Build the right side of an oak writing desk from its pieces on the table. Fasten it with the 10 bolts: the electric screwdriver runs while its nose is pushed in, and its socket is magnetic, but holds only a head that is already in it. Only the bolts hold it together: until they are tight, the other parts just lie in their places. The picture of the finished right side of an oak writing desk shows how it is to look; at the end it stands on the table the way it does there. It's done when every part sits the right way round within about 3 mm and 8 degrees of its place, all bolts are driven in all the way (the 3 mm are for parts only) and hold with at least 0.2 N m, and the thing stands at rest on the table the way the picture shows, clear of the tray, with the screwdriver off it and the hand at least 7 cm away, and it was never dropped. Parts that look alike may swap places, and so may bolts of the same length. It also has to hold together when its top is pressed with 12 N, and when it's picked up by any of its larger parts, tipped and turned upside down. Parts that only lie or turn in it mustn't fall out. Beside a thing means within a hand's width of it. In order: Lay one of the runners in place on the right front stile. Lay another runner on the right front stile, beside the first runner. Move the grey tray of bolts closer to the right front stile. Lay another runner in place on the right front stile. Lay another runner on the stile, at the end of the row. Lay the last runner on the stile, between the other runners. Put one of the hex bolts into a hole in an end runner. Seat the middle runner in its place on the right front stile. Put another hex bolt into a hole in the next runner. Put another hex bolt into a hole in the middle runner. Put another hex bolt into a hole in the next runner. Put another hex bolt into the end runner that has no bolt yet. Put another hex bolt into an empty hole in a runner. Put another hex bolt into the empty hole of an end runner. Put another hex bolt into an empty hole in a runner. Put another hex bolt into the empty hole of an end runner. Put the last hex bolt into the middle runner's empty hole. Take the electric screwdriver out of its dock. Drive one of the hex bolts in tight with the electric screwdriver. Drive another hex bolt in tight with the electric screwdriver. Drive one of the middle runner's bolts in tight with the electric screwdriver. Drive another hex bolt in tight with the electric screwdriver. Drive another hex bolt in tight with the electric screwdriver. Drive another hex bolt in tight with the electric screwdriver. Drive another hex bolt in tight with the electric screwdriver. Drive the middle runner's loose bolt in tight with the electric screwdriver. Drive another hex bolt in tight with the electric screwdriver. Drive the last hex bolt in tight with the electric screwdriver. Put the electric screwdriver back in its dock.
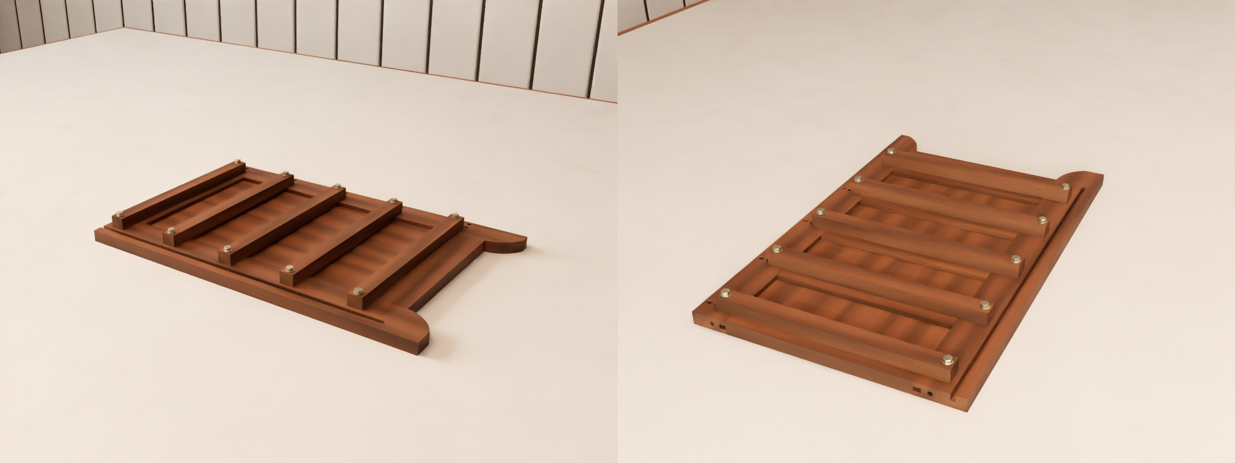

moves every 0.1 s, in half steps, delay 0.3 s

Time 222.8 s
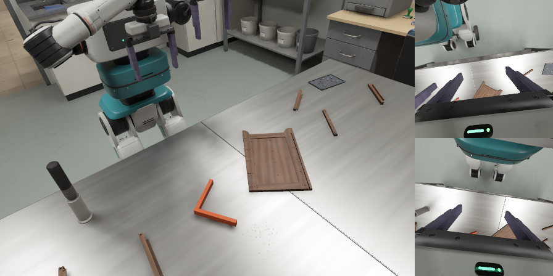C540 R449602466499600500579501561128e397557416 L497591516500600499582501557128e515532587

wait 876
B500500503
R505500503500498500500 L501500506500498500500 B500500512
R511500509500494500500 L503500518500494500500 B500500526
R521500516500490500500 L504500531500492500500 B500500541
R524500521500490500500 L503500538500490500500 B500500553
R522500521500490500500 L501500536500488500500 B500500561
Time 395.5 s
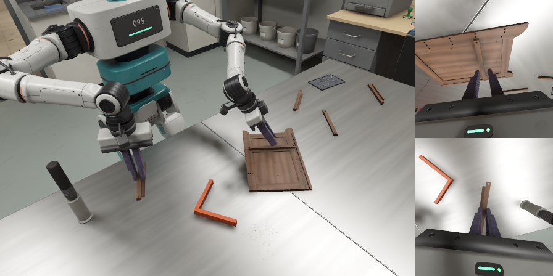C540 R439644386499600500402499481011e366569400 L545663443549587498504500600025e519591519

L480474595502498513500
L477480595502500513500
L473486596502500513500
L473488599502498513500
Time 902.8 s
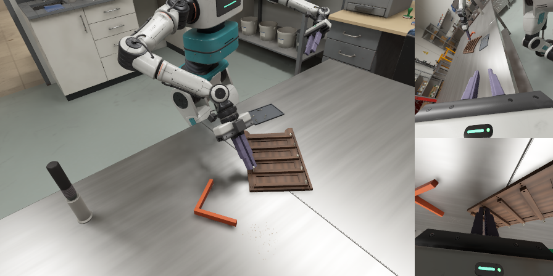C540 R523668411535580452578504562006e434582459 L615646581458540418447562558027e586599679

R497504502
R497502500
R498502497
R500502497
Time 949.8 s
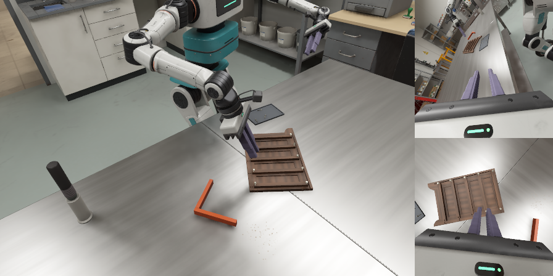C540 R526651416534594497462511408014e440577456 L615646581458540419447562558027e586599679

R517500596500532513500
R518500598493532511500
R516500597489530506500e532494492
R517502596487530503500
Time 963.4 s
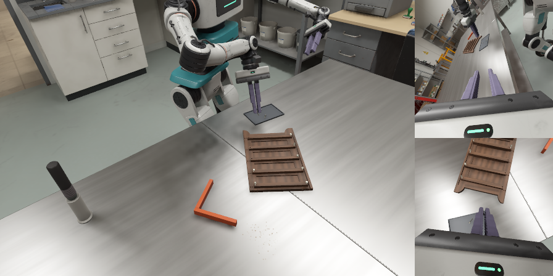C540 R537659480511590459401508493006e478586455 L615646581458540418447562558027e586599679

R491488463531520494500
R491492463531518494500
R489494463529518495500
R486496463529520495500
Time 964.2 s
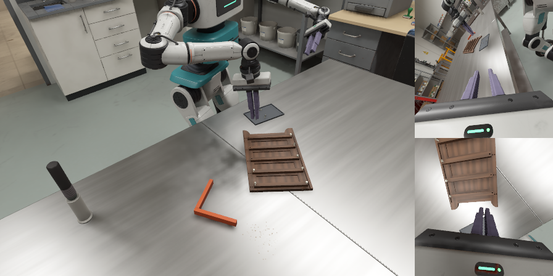C540 R533655465512599498404512526006e453581454 L615646581458540418447562558027e586599679

R486500460529520495500
R486502460531520494500
R487504462529520492500
R489508463529520495500
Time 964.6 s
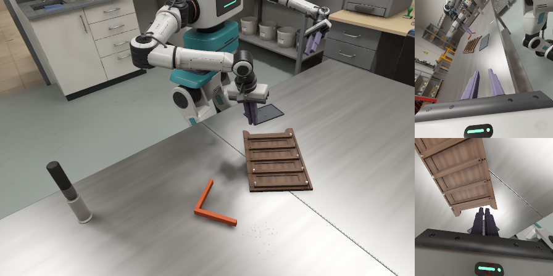C540 R529655454518596521411507545006e444581455 L615646581458540418447562558027e586599679

R487510464529520495500
R487512464529520495500
R487516464529520495500
R491522469529520495500
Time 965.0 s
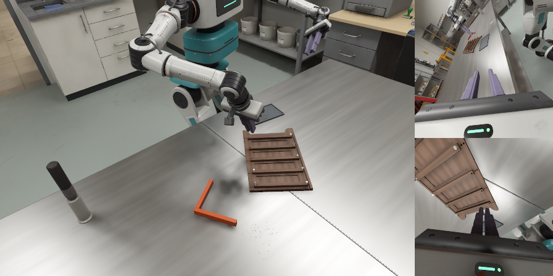C540 R527656446527589538418500557006e444582456 L615646581458540418447562558027e586599679

R493526475525518496500
R496530485518512496500
R498528494510506497500
R499522498
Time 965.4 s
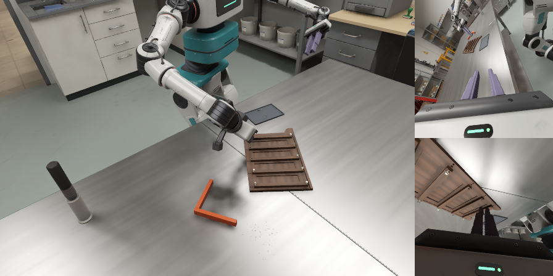C540 R524661439537577552428489568006e448586455 L615646581458540418447562558027e586599679

R500514500
R502506499
hold
R500500500
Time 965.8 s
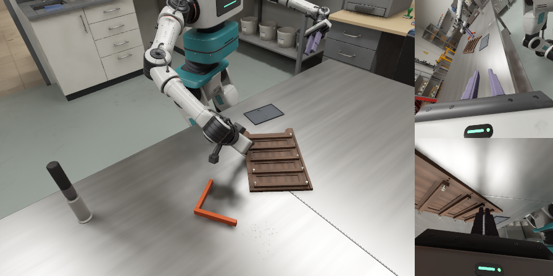C540 R524666437541573555430486570006e452591455 L615646581458540418447562558027e586599679

hold
R500500500501502502500
hold
R500500500500500500500
hold
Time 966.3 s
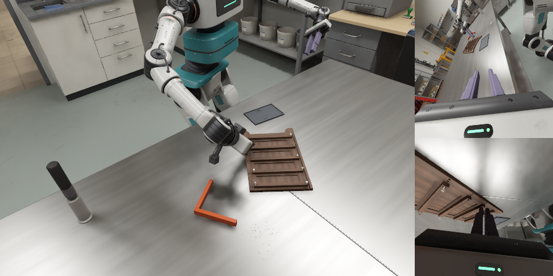C540 R524667437540573555431485570006e453591455 L615646581458540418447562558027e586599679

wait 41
R500502500
R500506500
R500508500
hold
hold
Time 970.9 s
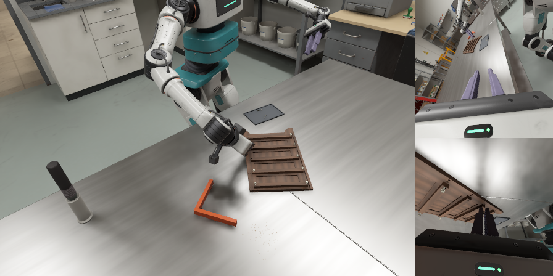C540 R524667437540573555431485570006e453592455 L615646581458540418447562558027e586599679

R500502500
R500506500
R500506500
R501506502
R498506501
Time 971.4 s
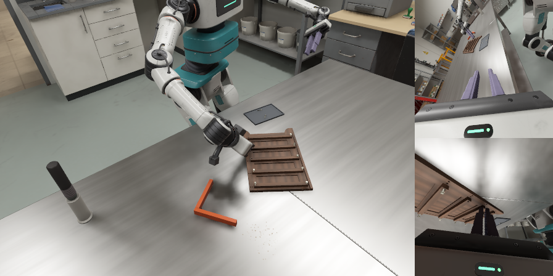C540 R524668437540573555431485570006e453592455 L615646581458540418447562558027e586599679

R497506500
R496506498
R499506498
R502504499
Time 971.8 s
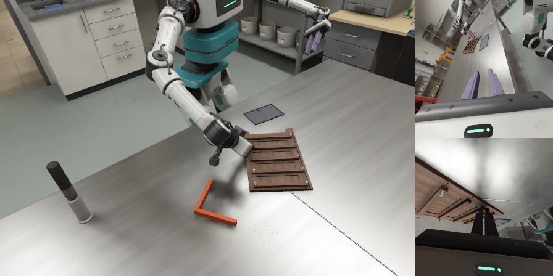C540 R524669437540573555431485570006e454593455 L615646581458540418447562558027e586599679

hold
R503504500
hold
R500504500
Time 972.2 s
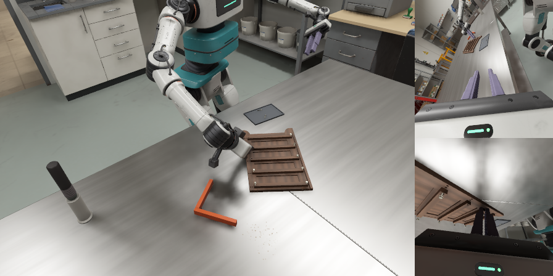C540 R523670437541573555431485570006e454593456 L615646582458540418447562558027e586599679

hold
hold
hold
Re497514502
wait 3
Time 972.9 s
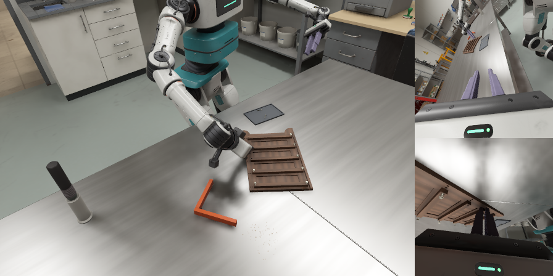C540 R524670437541573555431485570006e454593456 L615646581458540418447562558027e586599679

hold
hold
hold
hold
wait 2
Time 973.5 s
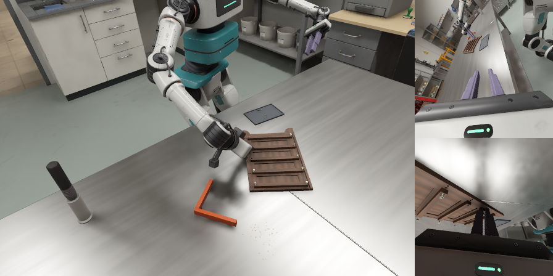C540 R524670437541573555431485570006e454595456 L615646581458540418447562558027e586599679

hold
hold
hold
hold
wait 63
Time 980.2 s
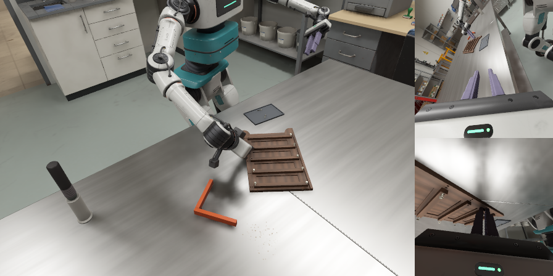C540 R524670437541573555431485570006e454595456 L615646581458540418447562558027e586599679

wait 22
R501504502500500500514
R501504502500500500508
hold
hold
R500504500
hold
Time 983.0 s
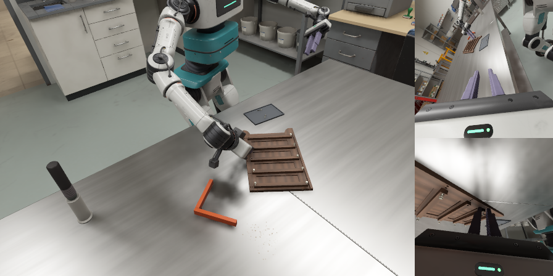C540 R523670437541572556430485570019e454595456 L615646581458540418447563558027e586599679

hold
R500486503497498502500
R499464506494496505500
R499450518486494508504
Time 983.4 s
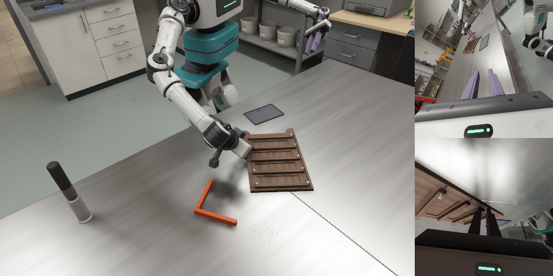C540 R524670437541573555431485570014e454595456 L615646582458540418447562558027e586599679

R497452538476490511500
R497462554471488515500
R496476559470488516500
R497486564470488516500
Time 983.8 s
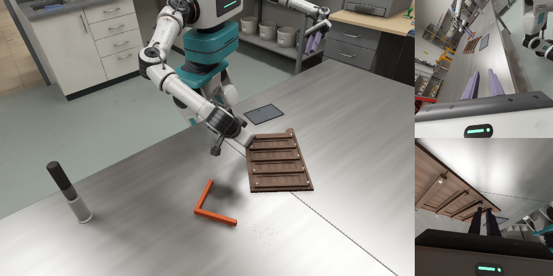C540 R524662440535579550429488569014e449590456 L615646581458540418447562558027e586599679

R495492565471488515497
R498494568472486517500
R503494569472486517500
R511496568472488517500
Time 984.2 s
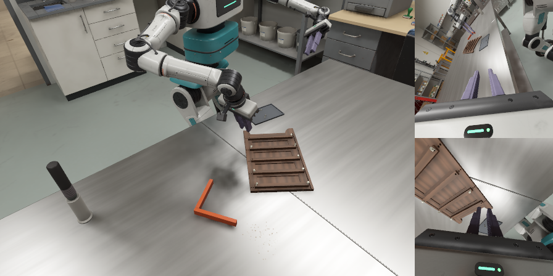C540 R523657454521593532424495564018e440583457 L615646581458540418447562558027e586599679

R515498567471488518500
R527498563470488516500
R539498559471488515500e611512489
R547498550471488515500
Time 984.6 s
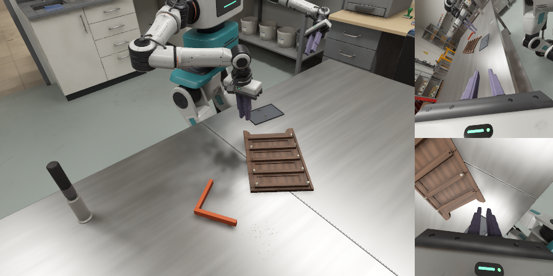C540 R524656469506599511418499557015e444583456 L615646581458540419447562558027e586599679

R553498542470488516500
R558506538470488516500
R556514535470488516500
R546526530472488517500
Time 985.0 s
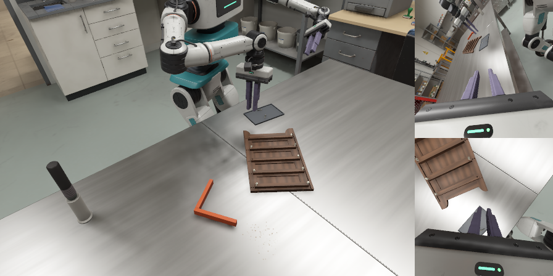C540 R535656483493599485412501548015e475586454 L615646581458540419447562558027e586599679

R537536521476488514500
R524542514476490511500
R512542509479490509500
R504538505485492507500
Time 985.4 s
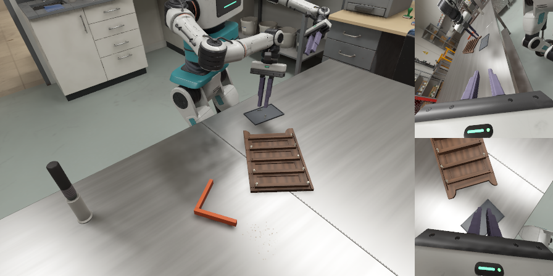C540 R545660489484592465409500541015e496589462 L615646581458540419447562558027e586599679

R501534502491496505500
R500526500
R501518502
R500512500
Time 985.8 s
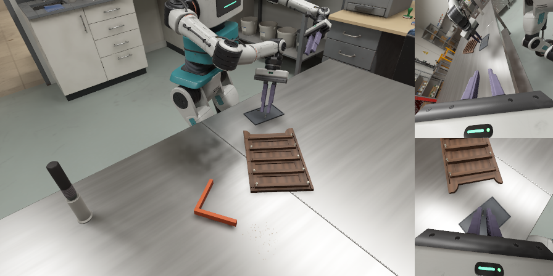C540 R548669491480585451407499536015e508594470 L615646581458540419447562558027e586599679

hold
hold
R500500500
hold
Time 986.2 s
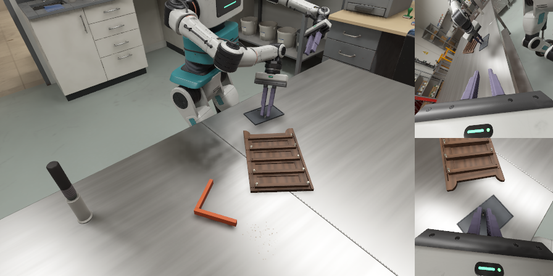C540 R548672491480585450406499535015e509597472 L615646581458540418447562558027e586599679

hold
hold
hold
hold
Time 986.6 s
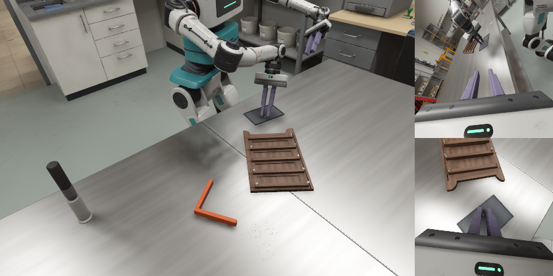C540 R548672491480585451406499535015e509597472 L615646581458540418447562558027e586599679

hold
hold
hold
hold
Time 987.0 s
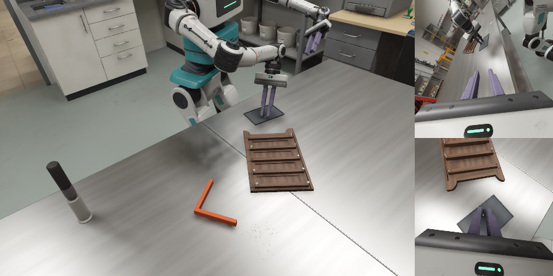C540 R548672491480585451406499535015e509597472 L615646581458540418447562558027e586599679

hold
hold
hold
hold
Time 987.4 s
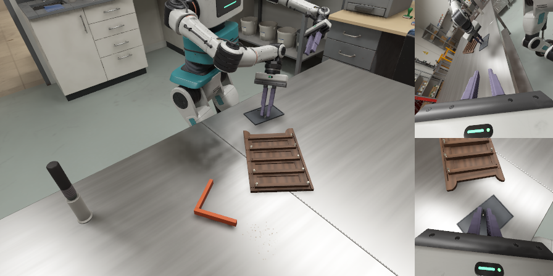C540 R548672491480585451406499535015e509597472 L615646581458540418447562558027e586599679

hold
hold
hold
hold
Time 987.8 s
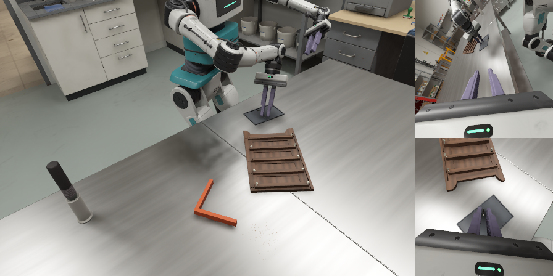C540 R548672491480585451406499535015e509597472 L615646581458540418447562558027e586599679

hold
hold
hold
hold
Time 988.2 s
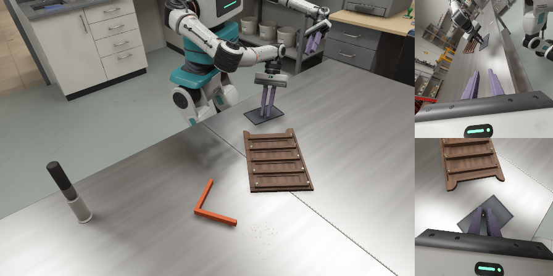C540 R548672491480585451406499535015e509597472 L615646581458540418447562558027e586599679

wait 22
R503502500500500500485
hold
hold
hold
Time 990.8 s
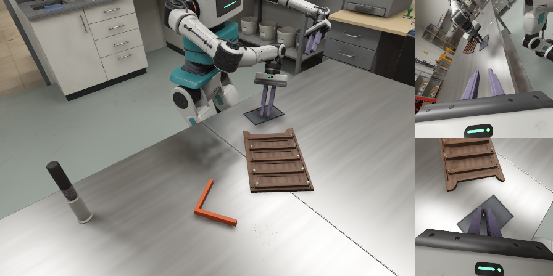C540 R548672491480585451406499535015e509597472 L615646581458540418447562558027e586599679

hold
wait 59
R500492500
R500474500503500498500
R498460497512500496500
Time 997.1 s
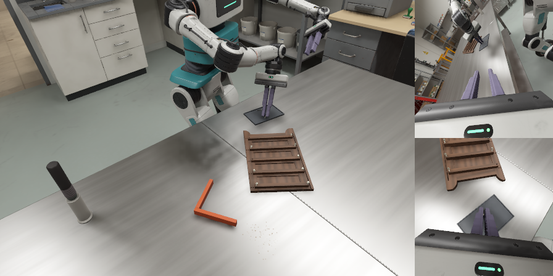C540 R548673491480585451406499535006e510597472 L615646581458540418447562558027e586599679

R494456492524500491500
R492458486531500488500
R487464480533500487500
R485470474533500487500
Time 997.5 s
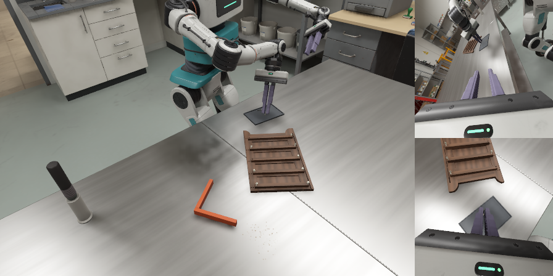C540 R548666490483588456406499535006e504593466 L615646582458540418447562558027e586599679

R481476469533500487500e401476461
R477482465533500487500
R477486462532498485500
R477492462532500485500
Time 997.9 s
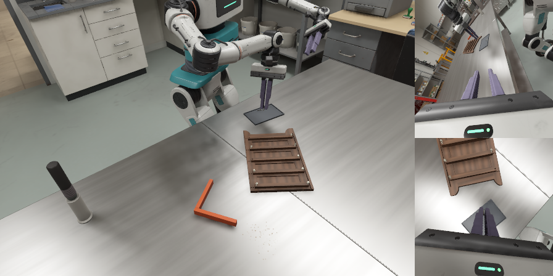C540 R545659486492597477406500535006e489589458 L615646581458540418447562558027e586599679

R478494459533500487500
R478496459533500487500
R479496461532500485500
R477496462532500485500
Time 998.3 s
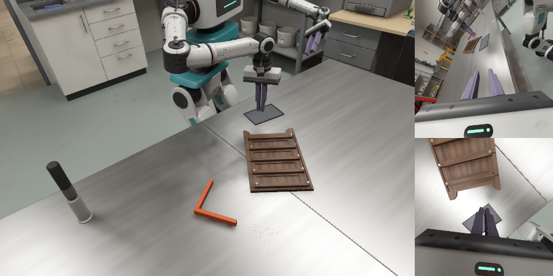C540 R539656476504600505406502535006e462585453 L615646581458540418447562558027e586599679

R479500461532500485500
R480504462532498485500
R479508463532498485500
R479510463533500487500
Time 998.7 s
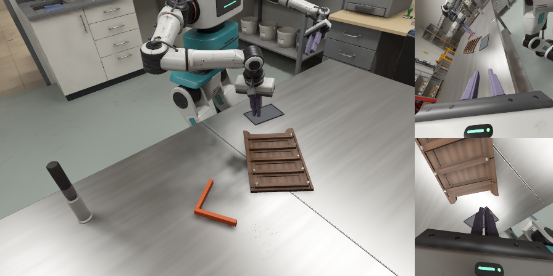C540 R534655467515594529406504535006e449585455 L615646581458540418447562558027e586599679

R480514462533500487500
R481518464530500486500
R481522469530500486500
R485526478526500487500
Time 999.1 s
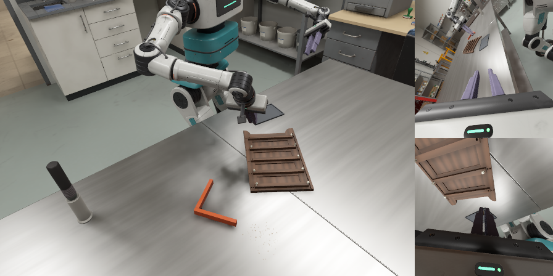C540 R530656459523584550407505536006e447587455 L615646581458540418447562558027e586599679

R493530488517500492500
R499530496509500495500
R500524497
R500514497
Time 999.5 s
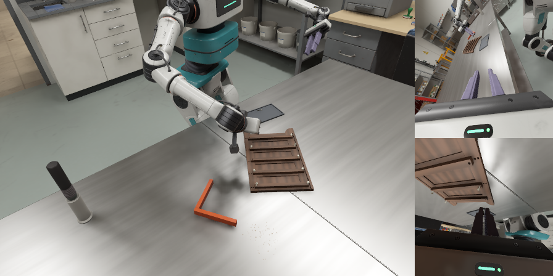C540 R526661452531567567407506537006e453593456 L615646581459540418447562558027e586599679

hold
R500502500
hold
hold
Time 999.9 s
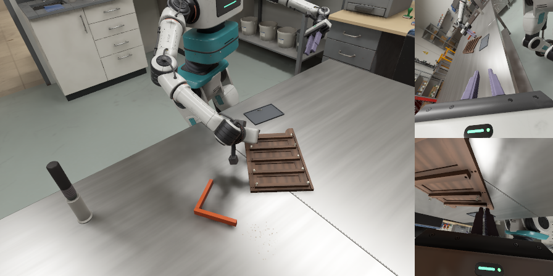C540 R526666451533564570407506537006e457597456 L615646581458540418447562558027e586599679

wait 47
R499504498
R498510497
R497512500
R498508501
R500506500500498500500
